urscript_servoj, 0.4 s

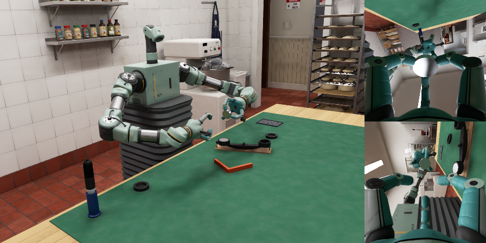R joints 58 54 -72 95 -30 60 -85, 481 -108 201, 0 100 -1, -50 -1 -86, 52, tips 0 -34 135, 29 17 136, -29 17 135. L joints 55 48 -59 103 -63 56 26, 477 59 200, 0 -97 -24, 96 7 -28, 43, tips 0 30 132, 25 -14 132, -26 -14 132. Torso joints 304. Base. Camera 1351 -1278 671, -63 72 -30, 76 65 -5
servoj([1.0084, 0.9387, -1.2568, 1.6547, -0.5296, 1.0446, -1.4765]) # right
rq_move(161) # right
set_thumb([0.000, -0.034, 0.135]) # right
set_index([0.029, 0.017, 0.136]) # right
set_middle([-0.029, 0.017, 0.135]) # right
servoj([0.9522, 0.8389, -1.0222, 1.8002, -1.1082, 0.9781, 0.4611]) # left
rq_move(177) # left
set_thumb([0.000, 0.030, 0.132]) # left
set_index([0.025, -0.014, 0.132]) # left
set_middle([-0.026, -0.014, 0.132]) # left
set_torso([0.304])
set_base([0.000, 0.000, 0.0000])

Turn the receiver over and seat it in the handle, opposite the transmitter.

servoj([1.0201, 0.8475, -1.2774, 1.7114, -0.5158, 0.8737, -1.3944]) # right
rq_move(162) # right
set_index([0.030, 0.017, 0.136]) # right
set_middle([-0.030, 0.017, 0.136]) # right
servoj([0.7770, 0.6550, -0.8895, 1.7483, -1.0406, 0.9042, 0.0610]) # left
rq_move(203) # left
set_thumb([0.000, 0.023, 0.129]) # left
set_index([0.015, -0.008, 0.126]) # left
set_middle([-0.015, -0.008, 0.126]) # left
